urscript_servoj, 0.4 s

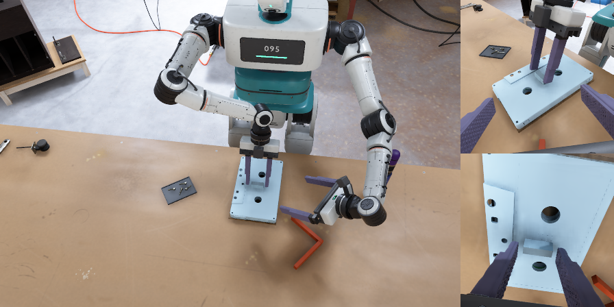R joints 96 10 -117 113 -118 71 -67, 414 -14 60, 37 -1 -93, 2 100 0, 57. L joints 64 22 -46 42 107 -108 80, 506 123 155, -43 -73 -53, -86 51 0, 128. Torso joints 349. Base. Camera 1151 72 1210, -59 -14 -80, -16 99 -5
servoj([1.6741, 0.1708, -2.0505, 1.9750, -2.0599, 1.2317, -1.1678]) # right
rq_move(142) # right
servoj([1.1104, 0.3919, -0.8088, 0.7356, 1.8615, -1.8905, 1.3935]) # left
rq_move(0) # left
set_torso([0.349])
set_base([0.000, 0.000, 0.0000])

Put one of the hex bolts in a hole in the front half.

servoj([1.7935, 0.3161, -1.9881, 2.0638, -1.9012, 1.2687, -1.2224]) # right
rq_move(132) # right
servoj([1.1100, 0.3883, -0.8109, 0.7275, 1.8587, -1.8891, 1.3872]) # left
set_torso([0.351])
set_base([0.000, 0.000, -0.0003])
